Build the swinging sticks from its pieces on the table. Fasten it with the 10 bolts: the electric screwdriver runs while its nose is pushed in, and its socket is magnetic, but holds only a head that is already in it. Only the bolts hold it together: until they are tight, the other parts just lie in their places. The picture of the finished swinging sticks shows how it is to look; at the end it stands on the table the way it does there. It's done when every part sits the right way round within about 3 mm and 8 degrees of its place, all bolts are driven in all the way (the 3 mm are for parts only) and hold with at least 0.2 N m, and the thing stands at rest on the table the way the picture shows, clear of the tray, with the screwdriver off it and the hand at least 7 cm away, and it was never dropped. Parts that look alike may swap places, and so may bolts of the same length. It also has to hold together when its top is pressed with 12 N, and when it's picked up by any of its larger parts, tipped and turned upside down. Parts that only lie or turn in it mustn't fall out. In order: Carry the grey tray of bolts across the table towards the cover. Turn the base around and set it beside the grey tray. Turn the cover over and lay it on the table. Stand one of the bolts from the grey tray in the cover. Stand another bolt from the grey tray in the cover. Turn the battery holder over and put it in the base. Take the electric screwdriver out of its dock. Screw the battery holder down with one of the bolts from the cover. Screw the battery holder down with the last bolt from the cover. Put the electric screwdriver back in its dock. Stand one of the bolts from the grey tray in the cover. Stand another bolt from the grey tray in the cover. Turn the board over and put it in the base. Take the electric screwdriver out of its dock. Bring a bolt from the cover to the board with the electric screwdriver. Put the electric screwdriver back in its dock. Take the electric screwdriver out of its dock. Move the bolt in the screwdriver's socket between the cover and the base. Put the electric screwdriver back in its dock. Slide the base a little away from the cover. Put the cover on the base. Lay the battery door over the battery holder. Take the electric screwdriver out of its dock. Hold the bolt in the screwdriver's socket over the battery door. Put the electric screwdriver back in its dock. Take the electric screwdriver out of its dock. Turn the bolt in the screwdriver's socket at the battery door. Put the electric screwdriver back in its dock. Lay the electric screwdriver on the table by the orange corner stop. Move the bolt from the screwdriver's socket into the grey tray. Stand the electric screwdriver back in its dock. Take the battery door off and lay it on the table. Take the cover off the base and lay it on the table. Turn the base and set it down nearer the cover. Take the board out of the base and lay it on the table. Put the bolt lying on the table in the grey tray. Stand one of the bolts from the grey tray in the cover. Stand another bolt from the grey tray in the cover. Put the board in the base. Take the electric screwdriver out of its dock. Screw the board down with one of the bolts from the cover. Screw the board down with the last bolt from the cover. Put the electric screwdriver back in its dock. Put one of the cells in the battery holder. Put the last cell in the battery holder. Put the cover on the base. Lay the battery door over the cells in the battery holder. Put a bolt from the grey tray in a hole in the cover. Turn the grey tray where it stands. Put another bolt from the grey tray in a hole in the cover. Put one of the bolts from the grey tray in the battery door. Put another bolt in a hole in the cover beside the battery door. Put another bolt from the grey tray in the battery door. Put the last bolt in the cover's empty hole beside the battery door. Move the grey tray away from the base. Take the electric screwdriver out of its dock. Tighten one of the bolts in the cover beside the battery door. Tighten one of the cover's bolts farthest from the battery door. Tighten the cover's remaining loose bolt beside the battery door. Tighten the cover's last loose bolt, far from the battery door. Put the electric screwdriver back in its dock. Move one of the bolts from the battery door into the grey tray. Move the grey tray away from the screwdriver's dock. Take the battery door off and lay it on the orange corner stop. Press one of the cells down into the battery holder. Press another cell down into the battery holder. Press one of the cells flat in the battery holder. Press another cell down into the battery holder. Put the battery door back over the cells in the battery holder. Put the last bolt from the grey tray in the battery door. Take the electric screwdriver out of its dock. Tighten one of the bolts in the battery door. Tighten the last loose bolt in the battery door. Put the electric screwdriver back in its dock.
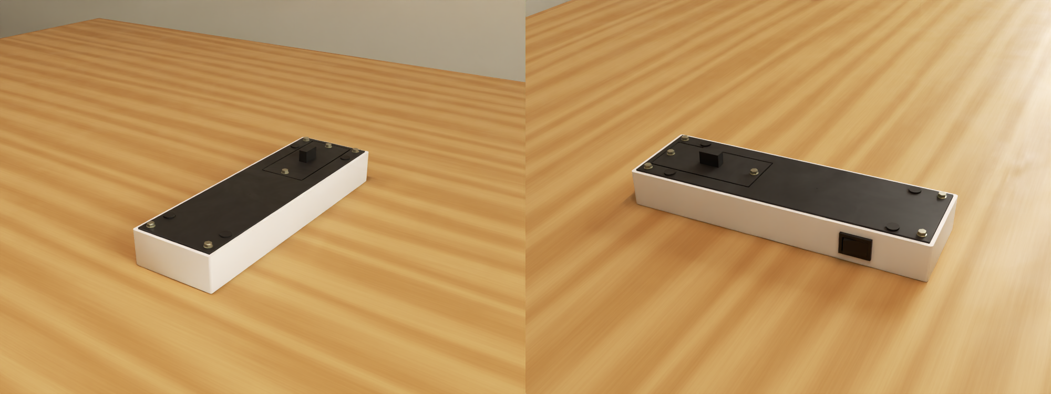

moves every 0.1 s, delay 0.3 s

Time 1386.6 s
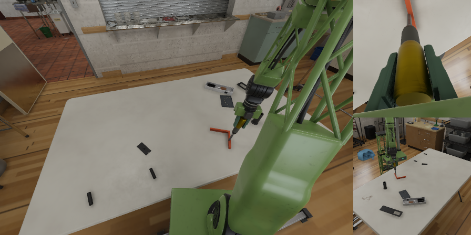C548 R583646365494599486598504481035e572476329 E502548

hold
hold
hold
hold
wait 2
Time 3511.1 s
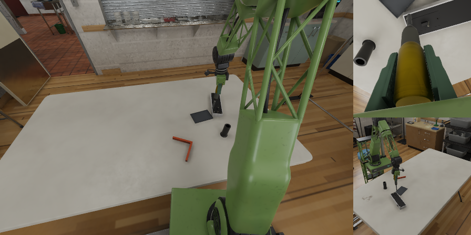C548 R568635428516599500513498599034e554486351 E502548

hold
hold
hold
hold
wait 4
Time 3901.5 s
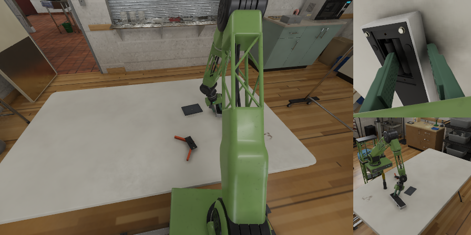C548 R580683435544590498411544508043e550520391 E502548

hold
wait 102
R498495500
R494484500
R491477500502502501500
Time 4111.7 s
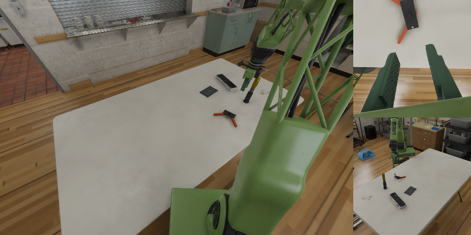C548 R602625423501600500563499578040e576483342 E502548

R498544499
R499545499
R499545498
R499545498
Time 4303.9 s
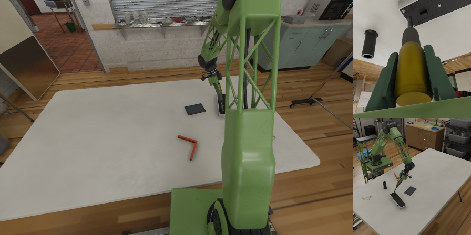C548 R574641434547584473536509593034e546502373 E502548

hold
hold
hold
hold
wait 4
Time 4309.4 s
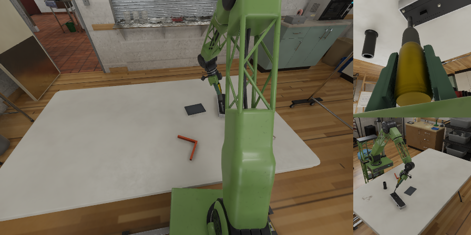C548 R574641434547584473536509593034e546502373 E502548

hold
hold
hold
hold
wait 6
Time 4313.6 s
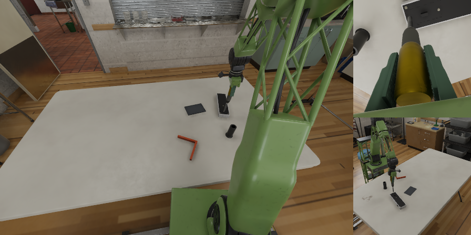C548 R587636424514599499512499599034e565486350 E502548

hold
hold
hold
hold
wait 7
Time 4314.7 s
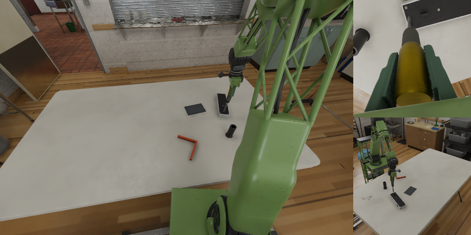C548 R587636424514599499512499599034e565486350 E502548

hold
hold
hold
hold
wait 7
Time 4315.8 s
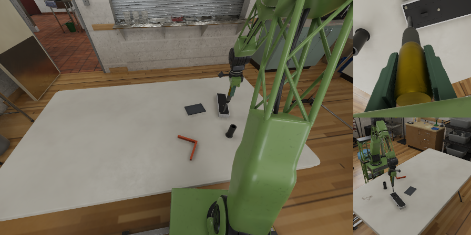C548 R587636424514599499512499599034e565486350 E502548

hold
hold
hold
hold
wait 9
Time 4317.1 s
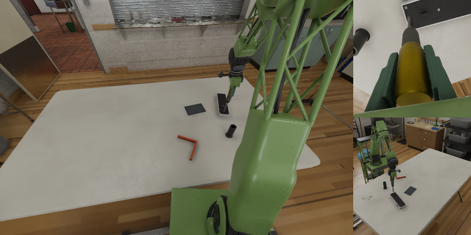C548 R587636424514599499512499599034e565486350 E502548

hold
hold
hold
hold
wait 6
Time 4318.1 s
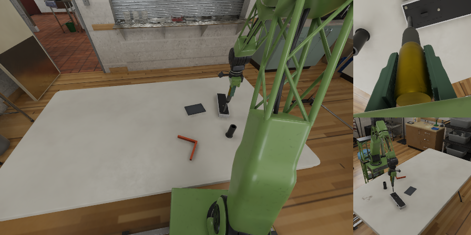C548 R587636424514599499512499599034e565486350 E502548

hold
hold
hold
hold
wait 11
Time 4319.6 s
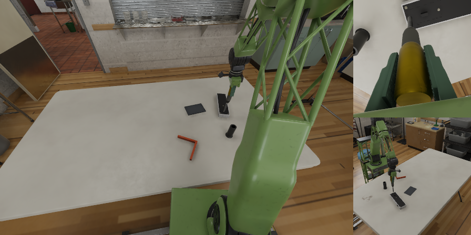C548 R587636424514599499512499599034e565486350 E502548

hold
hold
hold
hold
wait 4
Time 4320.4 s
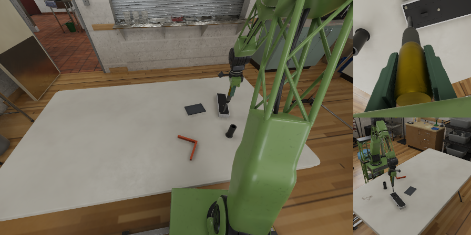C548 R587636424514599499512499599034e565486350 E502548

hold
hold
hold
hold
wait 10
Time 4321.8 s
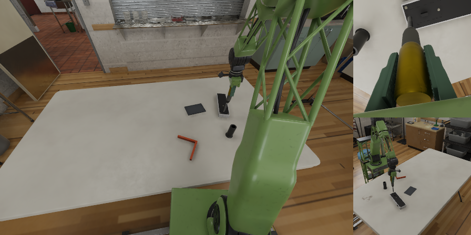C548 R587636424514599499512499599034e565486350 E502548

hold
hold
hold
hold
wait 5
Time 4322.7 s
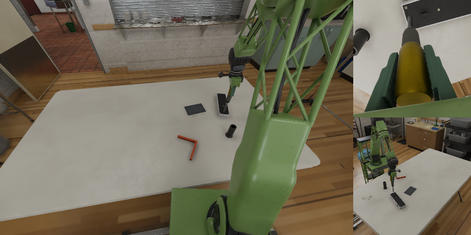C548 R587636424514599499512499599034e565486350 E502548

hold
hold
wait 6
R501500500
R503503499
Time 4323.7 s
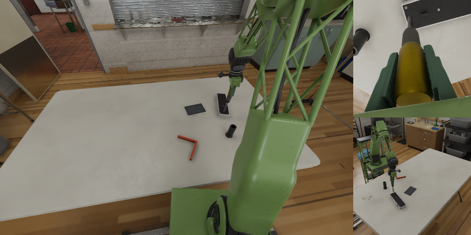C548 R587636424514599499512499599034e565486350 E502548

R506506498
R504506498
R501505499
hold
R500500501
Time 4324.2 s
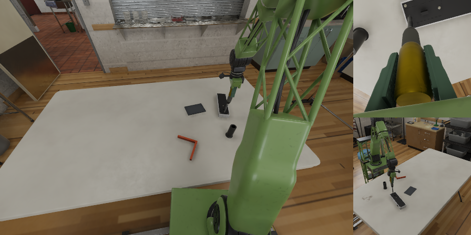C548 R589638424514599499512499599034e566487351 E502548

hold
hold
hold
hold
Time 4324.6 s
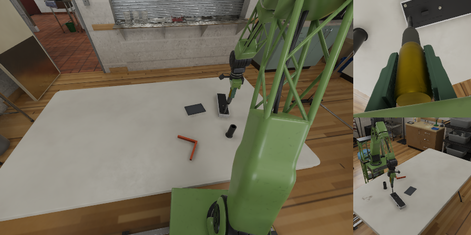C548 R589639424514599499512499599034e567487352 E502548

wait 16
R500500500
R500502500
R500504500
R500504499
R500503499
R500502499
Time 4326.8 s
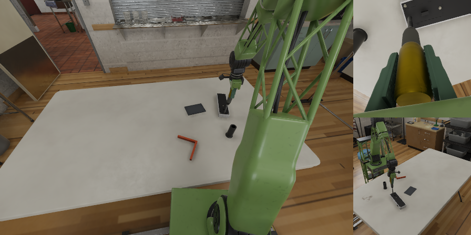C548 R589640424514599499512499599034e567488352 E502548

R500502500
R500503500
R500504501
R500504501
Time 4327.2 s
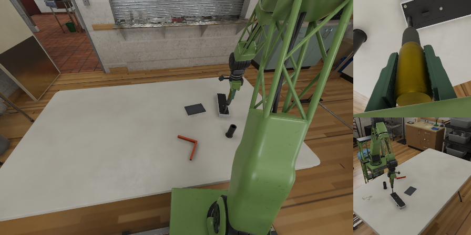C548 R589642424514599500512499599034e567488353 E502548

R499504500
hold
R500503500
R501503500
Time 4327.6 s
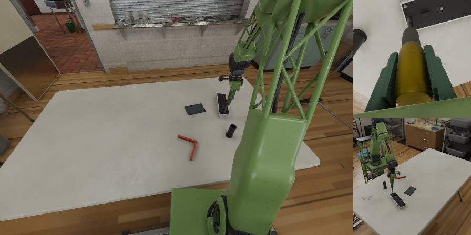C548 R589642424514599499512499599034e567489354 E502548

hold
hold
hold
R500504500
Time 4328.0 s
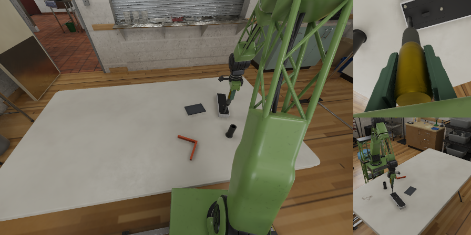C548 R589642424514599499512499599034e567489354 E502548

R500505500
R500505500
R500505500
hold
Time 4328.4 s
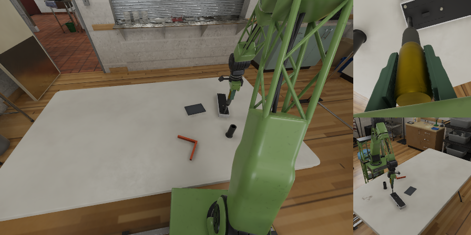C548 R589643424514599499512499599034e567489354 E502548

R501506500
hold
hold
R500506500500500500500
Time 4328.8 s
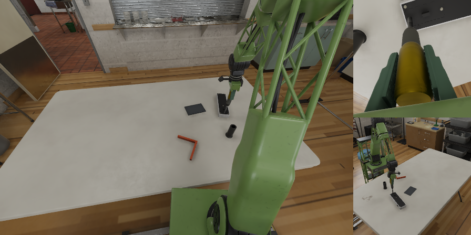C548 R589643424514599500512499599034e567489354 E502548

hold
hold
hold
hold
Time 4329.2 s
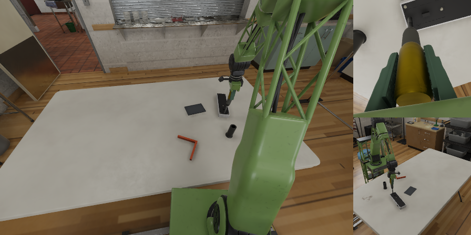C548 R589643424514599500512498599034e567489354 E502548

hold
hold
hold
hold
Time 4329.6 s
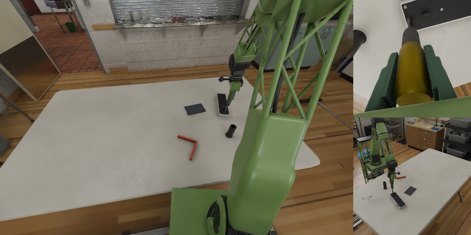C548 R589643424514599500512499599034e567489354 E502548

hold
R500505500
hold
R500506500
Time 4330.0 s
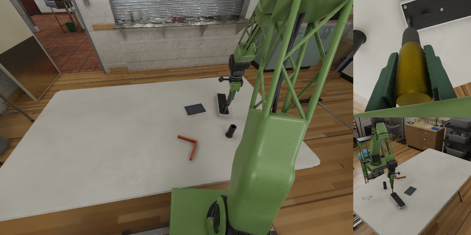C548 R589643424514599500512499599034e567489354 E502548

hold
hold
R500507500
hold
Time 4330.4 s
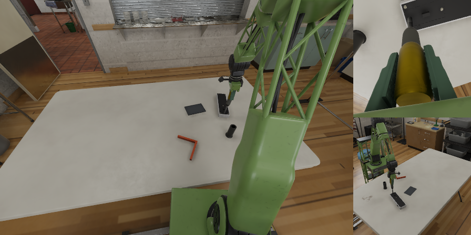C548 R589643424514599500512498599034e567489354 E502548

hold
R500507500
hold
hold
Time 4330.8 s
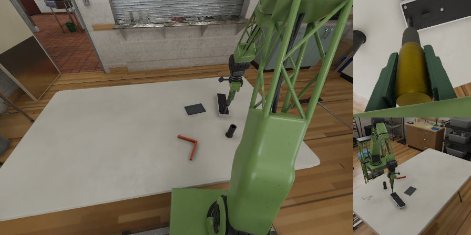C548 R589643424514599500512498599034e567489355 E502548

hold
hold
hold
hold
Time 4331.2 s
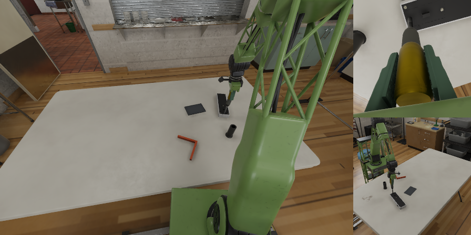C548 R589644424514599500512498599034e567489355 E502548

hold
hold
hold
hold
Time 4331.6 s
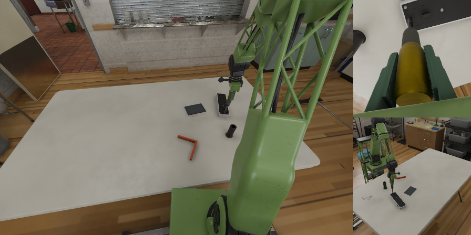C548 R589644424514599500511498599034e567489355 E502548

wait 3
R500504500
R500500499
R500498500499500500500
R500499502497500501500
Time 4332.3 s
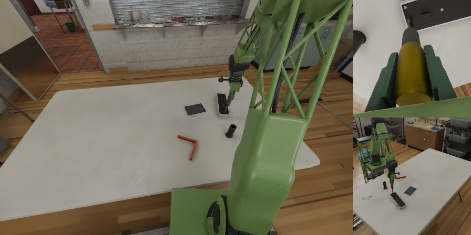C548 R589644424514599500512498599034e567489355 E502548

R501501505495500501500
R501501506496500501500
R501501507495500501500
R501501509494500500500
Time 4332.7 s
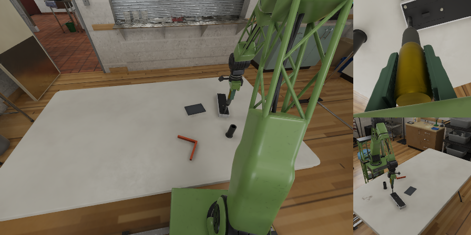C548 R589643425513599497512501599034e567489354 E502548

R501502510494500500500
R502502511495500501500
R502502511495500501500
R501503511495500500500
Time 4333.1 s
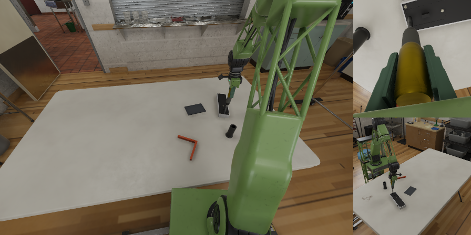C548 R590643428512598487512512599034e568493360 E502548

R501503511496500500500
R501503511496500501500
R502503511495500501500
R502503511496500500500
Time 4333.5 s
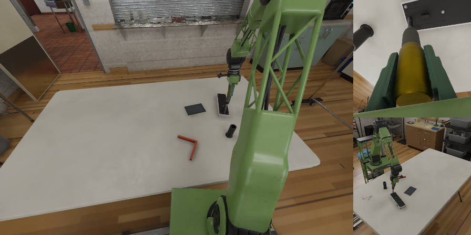C548 R590643432511596476512523597034e569499367 E502548

R502503511496500500500
R502503511495500500500
R502503510495500501500
R502504509494500501500
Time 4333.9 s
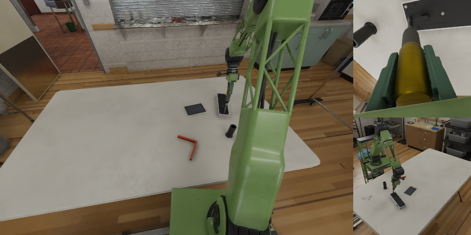C548 R590644436509593465511534593034e570505375 E502548

R502505509493500500500
R501506509492500500500
R501504508494500501500
R502500507496500501500
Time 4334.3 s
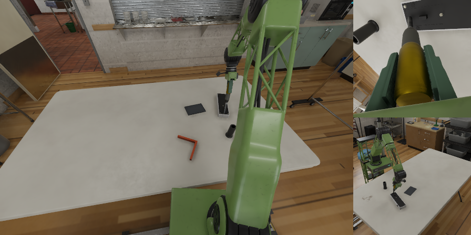C548 R591646440508589456510543589034e571512382 E502548

R502495503
R500490498503500499500
R499484492508500499500
R497477487512500499500
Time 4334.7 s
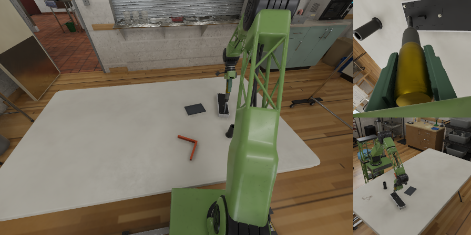C548 R592646443507585448510551585034e572519389 E502548

R497475486513500499500
R497480488511500499500
R499488493507500499500
R500493496503500499500
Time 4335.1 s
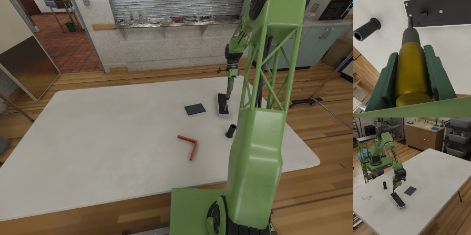C548 R591639439508591460511539592034e571510380 E502548

R500496499
hold
hold
hold
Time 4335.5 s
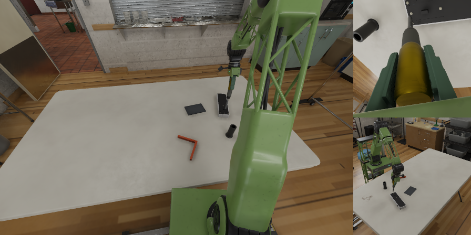C548 R591634436510595469511530595034e569500369 E502548

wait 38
R500499498
R500497489502500500500
R500494479504499500500
R498490467505498500500
R497488460506498500500
